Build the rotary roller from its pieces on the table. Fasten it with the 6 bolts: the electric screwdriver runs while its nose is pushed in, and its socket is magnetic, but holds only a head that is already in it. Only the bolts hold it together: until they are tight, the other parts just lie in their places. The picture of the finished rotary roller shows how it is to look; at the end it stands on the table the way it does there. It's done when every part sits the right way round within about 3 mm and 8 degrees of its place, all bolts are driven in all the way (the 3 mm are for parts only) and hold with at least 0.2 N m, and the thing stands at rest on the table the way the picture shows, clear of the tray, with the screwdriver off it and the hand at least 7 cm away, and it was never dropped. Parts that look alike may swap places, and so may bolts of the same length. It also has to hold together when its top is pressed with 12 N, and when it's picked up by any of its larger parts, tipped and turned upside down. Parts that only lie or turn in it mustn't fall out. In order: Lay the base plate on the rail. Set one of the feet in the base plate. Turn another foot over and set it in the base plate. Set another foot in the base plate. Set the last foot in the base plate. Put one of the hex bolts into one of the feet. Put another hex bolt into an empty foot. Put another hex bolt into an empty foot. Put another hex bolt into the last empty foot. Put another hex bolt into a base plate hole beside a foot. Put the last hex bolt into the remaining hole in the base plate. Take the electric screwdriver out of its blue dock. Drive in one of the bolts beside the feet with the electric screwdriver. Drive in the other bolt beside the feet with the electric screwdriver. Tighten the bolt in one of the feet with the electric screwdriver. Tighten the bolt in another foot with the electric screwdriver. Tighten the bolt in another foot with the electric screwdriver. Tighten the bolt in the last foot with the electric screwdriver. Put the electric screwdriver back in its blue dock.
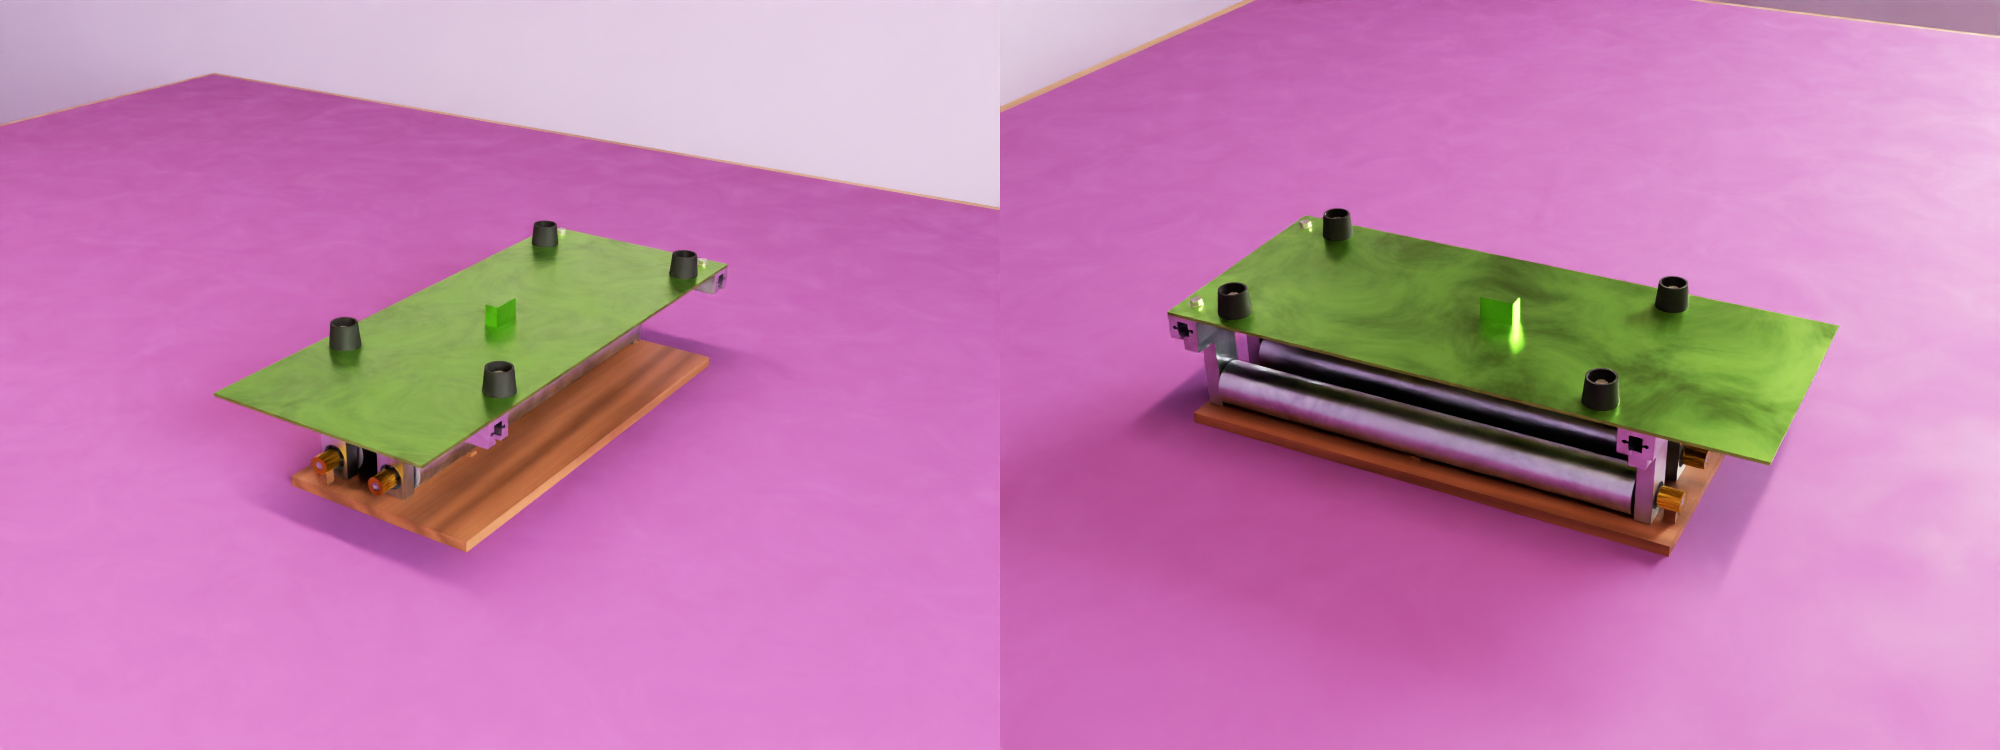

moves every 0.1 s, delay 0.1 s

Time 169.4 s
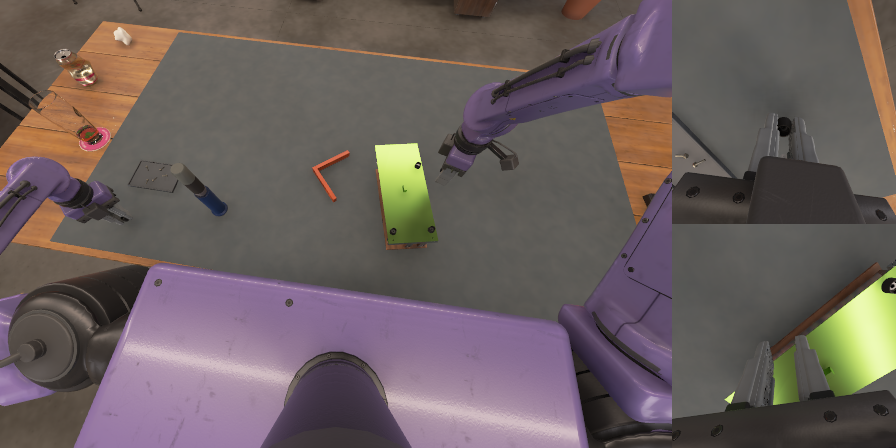C569 R568638337500600499451499413025e568518283 L346661320501600500425501433015e366581242

L500479499
hold
hold
hold
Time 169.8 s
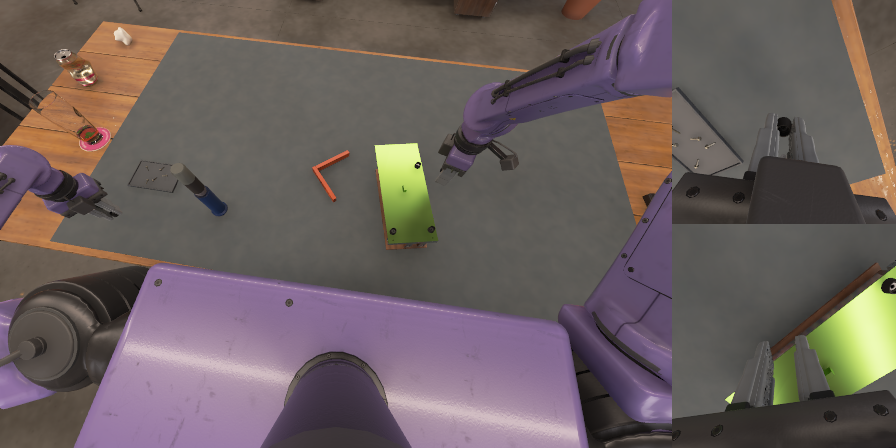C569 R568638337500600499451499413025e568518283 L346653319501600500425501433015e366581240

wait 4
B500500498
R504500497500501500500 L504500506500501500500 B500500486
R513500491500503500500 L512500518500503500500 B500500467
R526500483500506500500 L523499534500507500500 B500500449
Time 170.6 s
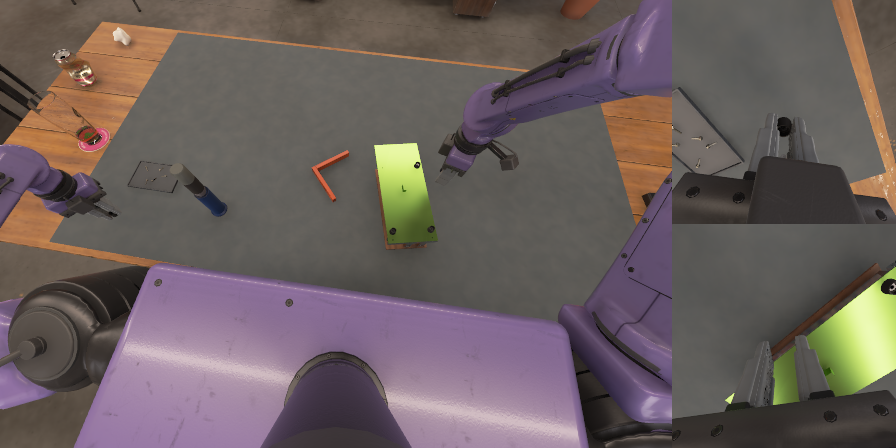C569 R568638337500600500451500413025e568518283 L346653319501600500425501434015e367581240

R533501479500508500500 L530498542500508501500 B500500443
R529501481500507500500 L527498536500507501500 B500500448
R514501489500504500500 L514499517 B500500463
R494499503500499500500 L494500492500499500500 B500500483
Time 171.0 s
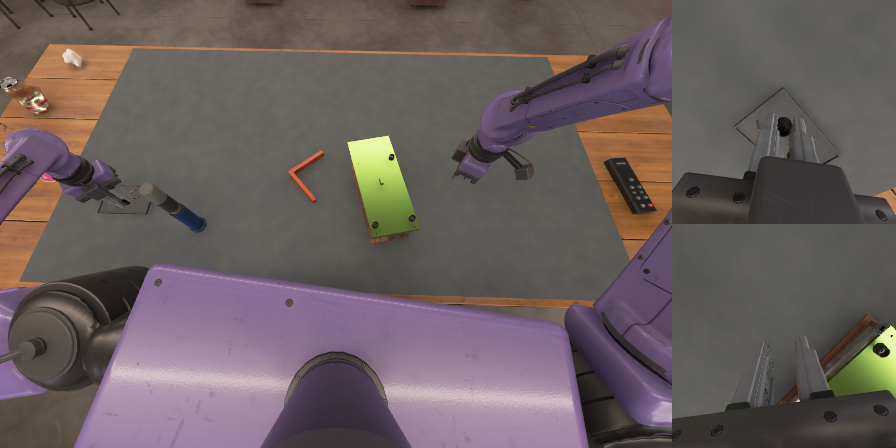C569 R576638331500600499445499417025e571516280 L353653330500600500421500439015e365577249

R476498515500494500500 L478501470501494499500
R469498520500492499500 L471502460500492499500
R473499517500493499500 L475501465500493500500e505513468
R483501511 L485500476
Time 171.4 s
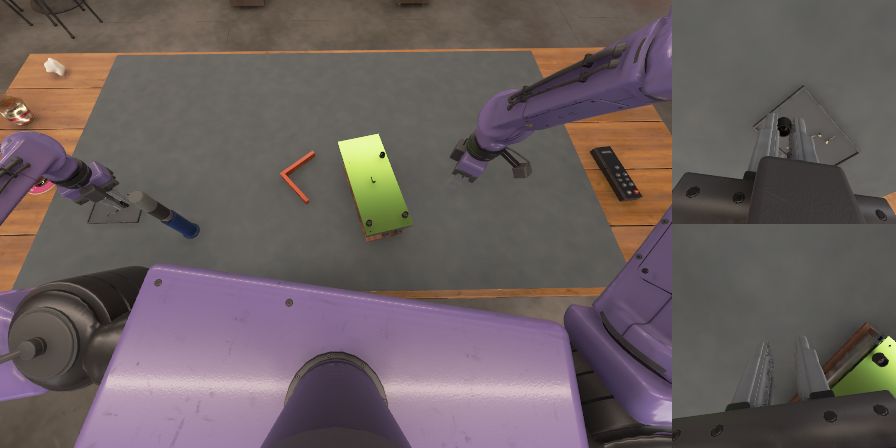C569 R573638334500600500447500415025e571517282 L350653325501600500423501437015e366579245

R492501507 L493499488
L498499495500499500500
hold
hold
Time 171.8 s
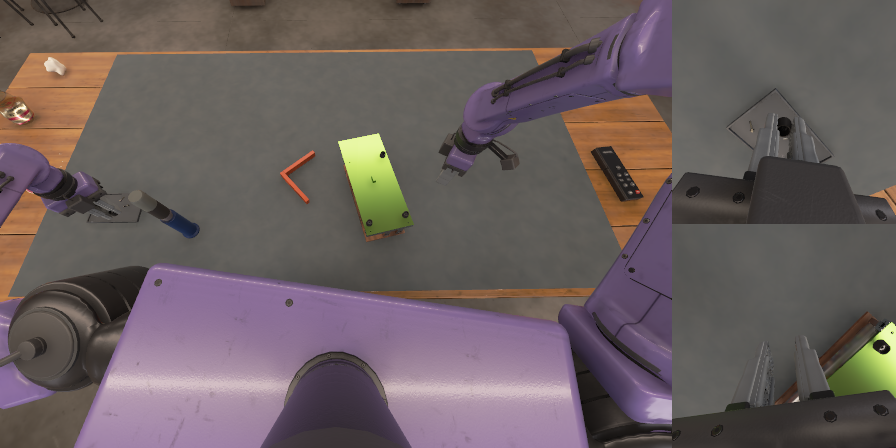C569 R568638337501600500450500413025e567518283 L346653320500600500425500434015e366581240

hold
hold
hold
hold
